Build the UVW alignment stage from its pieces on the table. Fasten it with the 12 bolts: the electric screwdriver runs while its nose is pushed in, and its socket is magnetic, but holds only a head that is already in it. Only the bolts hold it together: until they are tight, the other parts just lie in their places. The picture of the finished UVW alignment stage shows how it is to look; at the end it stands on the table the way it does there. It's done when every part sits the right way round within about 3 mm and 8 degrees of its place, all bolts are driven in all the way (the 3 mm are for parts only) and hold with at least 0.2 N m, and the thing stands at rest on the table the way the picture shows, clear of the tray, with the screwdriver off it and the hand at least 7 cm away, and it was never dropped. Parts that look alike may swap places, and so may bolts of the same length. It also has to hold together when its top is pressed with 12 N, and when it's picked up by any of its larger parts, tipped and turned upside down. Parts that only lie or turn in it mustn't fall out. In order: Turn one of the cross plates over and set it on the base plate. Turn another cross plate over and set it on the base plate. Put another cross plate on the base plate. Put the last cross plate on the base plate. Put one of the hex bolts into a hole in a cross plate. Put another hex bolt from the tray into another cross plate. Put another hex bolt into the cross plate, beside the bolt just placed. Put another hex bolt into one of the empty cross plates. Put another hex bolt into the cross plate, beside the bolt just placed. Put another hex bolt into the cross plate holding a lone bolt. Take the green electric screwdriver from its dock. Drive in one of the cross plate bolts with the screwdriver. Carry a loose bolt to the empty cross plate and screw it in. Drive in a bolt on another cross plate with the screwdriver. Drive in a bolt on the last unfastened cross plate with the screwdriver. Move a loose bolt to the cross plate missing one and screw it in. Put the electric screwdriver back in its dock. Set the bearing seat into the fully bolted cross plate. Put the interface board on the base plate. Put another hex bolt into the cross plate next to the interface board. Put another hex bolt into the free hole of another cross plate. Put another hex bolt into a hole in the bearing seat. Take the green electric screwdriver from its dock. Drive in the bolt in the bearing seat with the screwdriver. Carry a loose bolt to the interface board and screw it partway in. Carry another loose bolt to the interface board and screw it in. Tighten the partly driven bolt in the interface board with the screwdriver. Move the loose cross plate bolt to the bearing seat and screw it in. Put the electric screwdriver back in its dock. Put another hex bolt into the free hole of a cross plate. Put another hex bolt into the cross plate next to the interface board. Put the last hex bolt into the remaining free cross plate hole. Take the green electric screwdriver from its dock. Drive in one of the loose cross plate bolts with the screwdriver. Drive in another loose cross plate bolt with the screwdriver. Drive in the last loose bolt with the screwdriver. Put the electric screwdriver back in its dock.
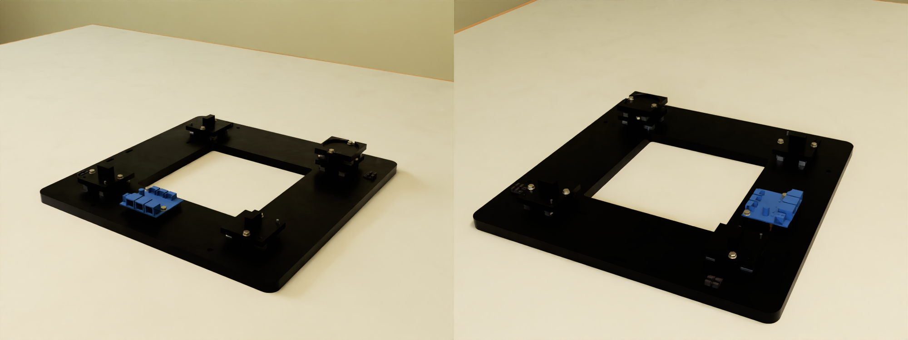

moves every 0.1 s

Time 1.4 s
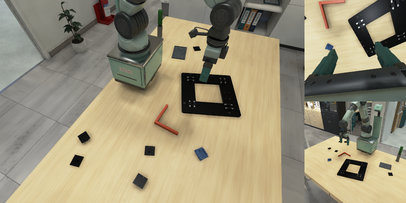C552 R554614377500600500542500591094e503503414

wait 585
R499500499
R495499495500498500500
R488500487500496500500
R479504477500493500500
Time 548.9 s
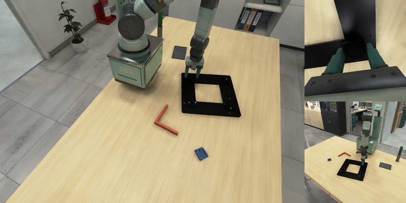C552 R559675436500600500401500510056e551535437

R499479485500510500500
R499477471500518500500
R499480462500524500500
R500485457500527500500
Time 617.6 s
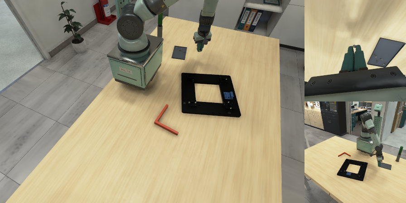C552 R578662482506599512402509482006e552537435

R518499461481479497500
R518501461482479495500
R518501460482479494500
R519500461483478492500
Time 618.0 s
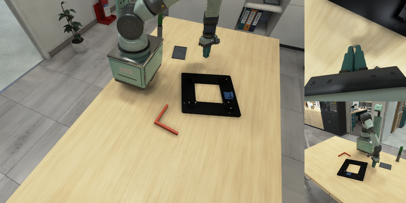C552 R586662465513598488413506450006e552537434

R519500462484478491500
R519502463485479490500e497497511
R517504466487481490500
R514505469489483490500
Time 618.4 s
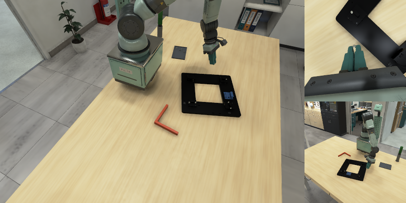C552 R593663449532592475433503426006e551536438

R512506472491485490500
R512507474492485490500
R512508475492485490500
R512510475493485490500
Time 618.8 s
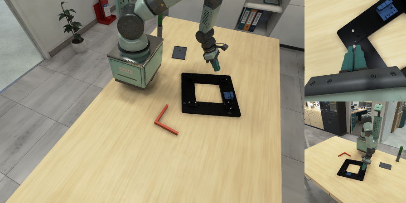C552 R598667438550582473451501413006e554539436

R511514478495486490500
R510517481496489491500
R506517488497493494500
R502514496499497498500
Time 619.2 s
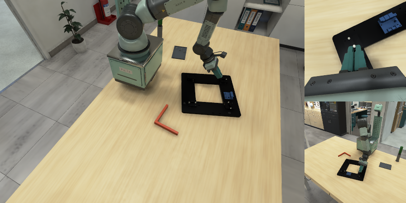C552 R601673431562575477464501407006e559549427

R500509499
hold
hold
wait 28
R500501500
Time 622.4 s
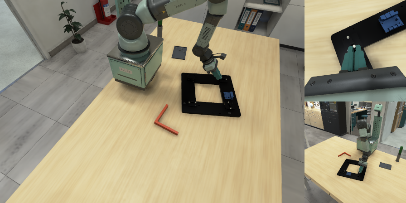C552 R601675431561575477464501407006e560551427

R500503500
R500503500
R500503500
R500503500
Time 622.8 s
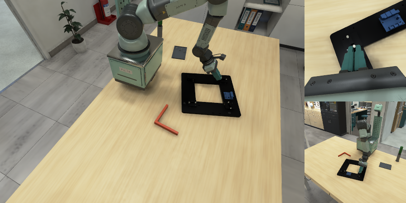C552 R601676431561575477464501407006e560552427

R501503500
R501502500
R500502500
hold
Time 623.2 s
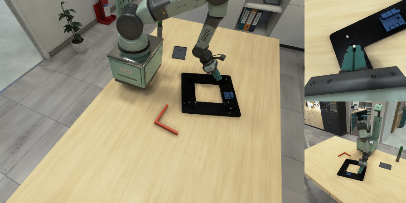C552 R602677431562575477464501407006e561553427

hold
hold
hold
hold
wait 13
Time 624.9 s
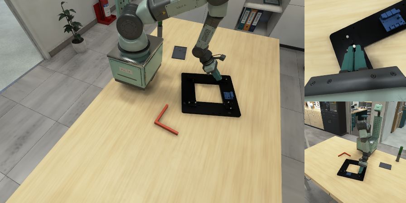C552 R602677431562575477464501407006e561553427

hold
hold
hold
hold
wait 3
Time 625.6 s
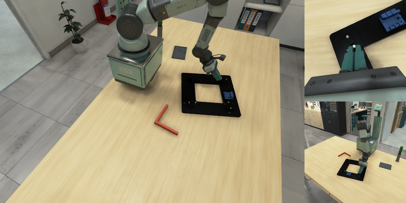C552 R602677431562575477464501407006e561553427

hold
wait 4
R499501500
R499499500
R499498500
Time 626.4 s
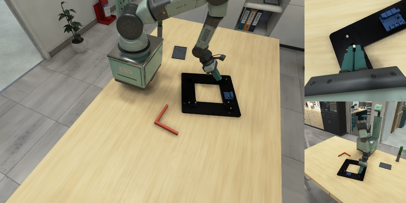C552 R601677431562575477464501407006e561553427

hold
hold
hold
R499502499
R499503500
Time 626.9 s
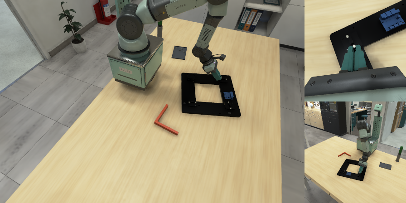C552 R601677431561575477464501407006e561553427

hold
R500502500
hold
hold
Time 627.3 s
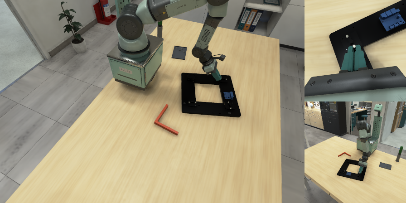C552 R601677431562575477464501407006e561553427

hold
hold
hold
hold
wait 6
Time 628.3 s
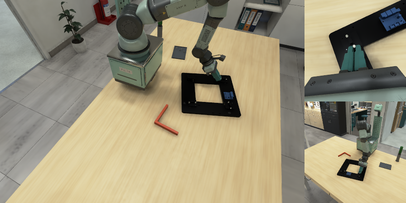C552 R601677431562575477464501407006e561554426

hold
hold
hold
hold
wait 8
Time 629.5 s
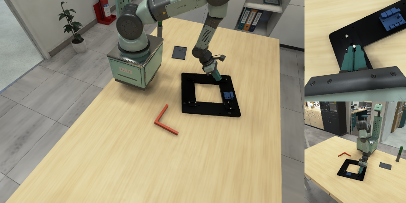C552 R601677431562575477464501407006e561554426

hold
hold
hold
hold
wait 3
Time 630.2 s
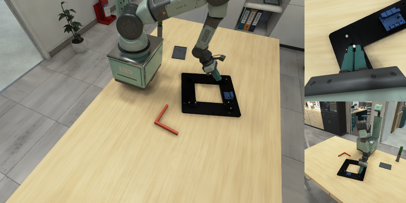C552 R601677431562575477464501407006e561554426

hold
hold
hold
hold
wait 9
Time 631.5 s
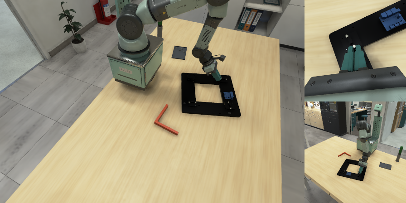C552 R601677431562575477464501407006e561554426

hold
hold
hold
hold
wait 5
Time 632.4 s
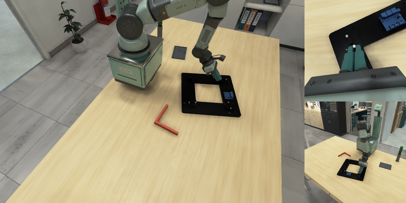C552 R601677431562575477464501407006e561554426

hold
hold
hold
hold
hold
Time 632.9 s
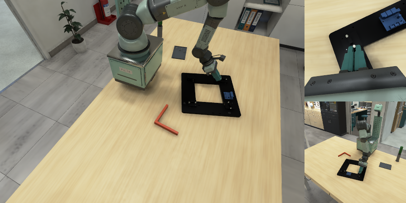C552 R601677431562575477464501407006e561554426

hold
hold
hold
hold
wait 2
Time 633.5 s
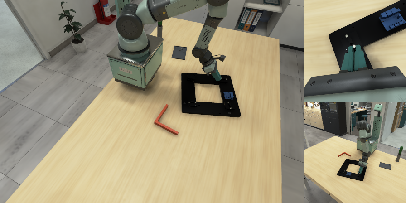C552 R601677431562575477464501407006e561554426

hold
hold
hold
hold
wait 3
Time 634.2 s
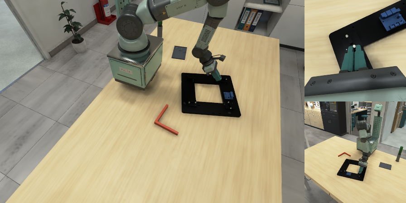C552 R601677431562575477464501407006e561554426

hold
hold
hold
hold
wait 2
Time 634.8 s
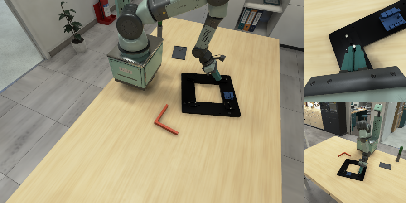C552 R601677431562575477464501407006e561554426

hold
hold
hold
hold
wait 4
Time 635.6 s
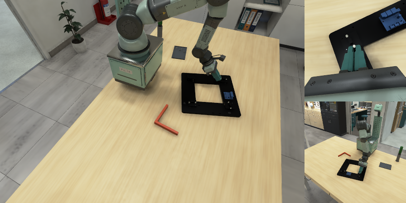C552 R601677431562575477464501407006e561554426

hold
hold
hold
hold
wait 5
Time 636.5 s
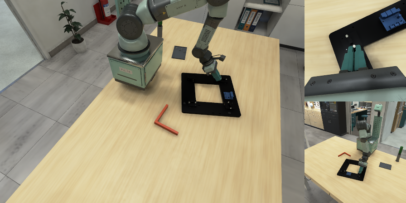C552 R601677431562575477464501407006e561554426

hold
hold
hold
hold
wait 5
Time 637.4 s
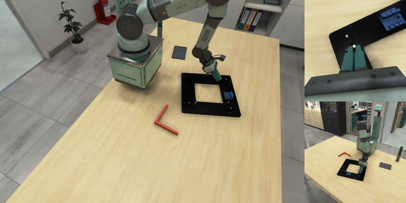C552 R601677431562575477464501407006e561554426

hold
hold
hold
hold
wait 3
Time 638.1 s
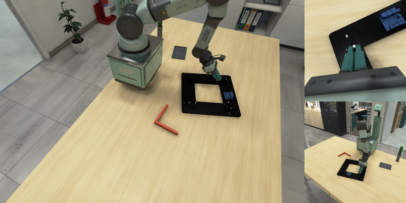C552 R601677431562575477464501407006e561554426

hold
hold
hold
hold
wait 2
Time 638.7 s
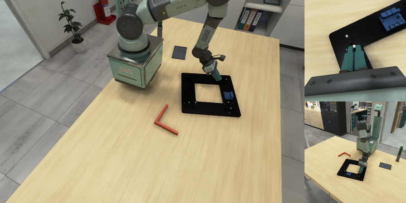C552 R601677431562575477464501407006e561554426

hold
hold
hold
hold
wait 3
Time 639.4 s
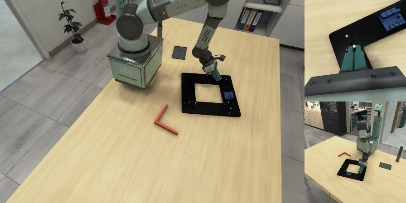C552 R601677431562575477464501407006e561554426

R499502500
R499503500500500500514
R499502500500500500506
hold
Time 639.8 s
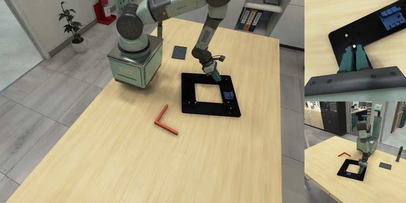C552 R601678431562575477464501407019e561554426

hold
hold
hold
R500498500
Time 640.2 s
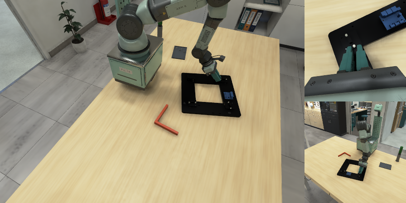C552 R601678431562575477464501407012e561554426

R498491501
R495484504501501502500
R491477512502504506500
R486475521504507510500
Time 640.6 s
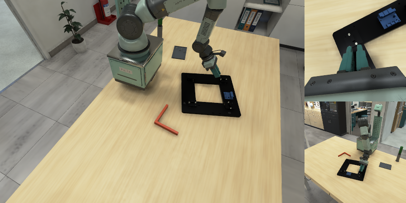C552 R598670434557579477461501408012e558547429

R484479528505509512500
R484485531506510513500
R484491531506510513500
R485494530506509512500
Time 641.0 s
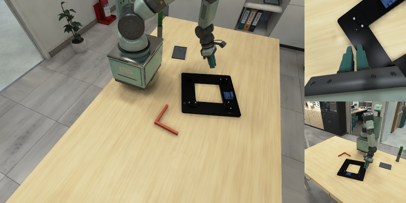C552 R591665447538590477448500415012e551535440

R486496527506508511500
R487497525507508510500e496496502
R486497528508509511500
R483497531509511512500
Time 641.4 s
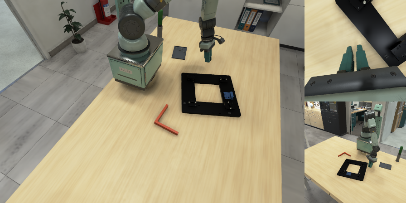C552 R586663459522596484438501422012e549533443

R479497538512513514500
R475498543514515516500
R473499546516515516500
R473500548517515515500
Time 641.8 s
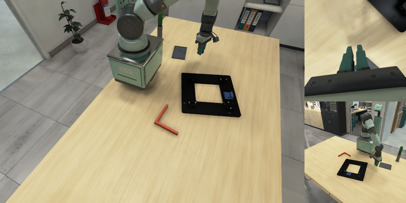C552 R576662478499600503422501437012e552537435

R475502548518516514500
R475504547519516513500
R474507546520516513500
R472509546520515512500
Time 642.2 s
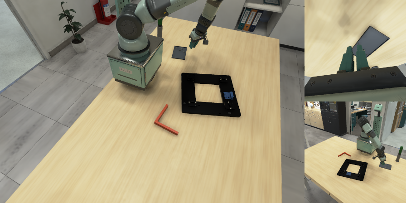C552 R565664498485593532410500457012e558546429

R472511546520515510500
R475513543520515508500
R478517536517513506500
R483520527514510504500
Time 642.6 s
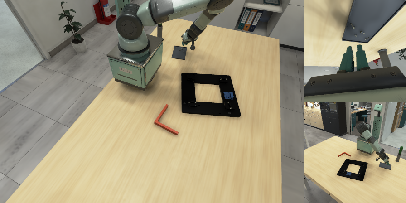C552 R556670515485580558403500475012e563559428

R490518515508506502500
R495513506503502501500
R498507502
R499503500501500500500
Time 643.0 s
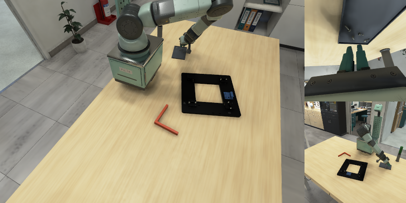C552 R554675518486577563402500478012e565566430

hold
hold
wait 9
R501505500
R501512501
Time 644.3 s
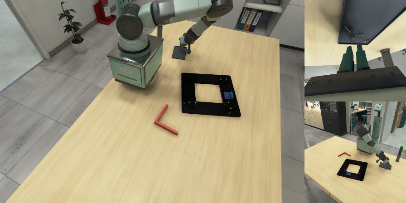C552 R554675518486576563402500478012e566567430

R500514501
R500512500
R500508500
R500505500
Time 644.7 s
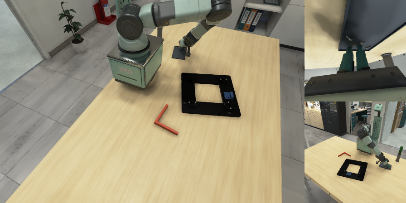C552 R554680518486576563402500478012e567572431

hold
hold
R500500500500500500494
hold
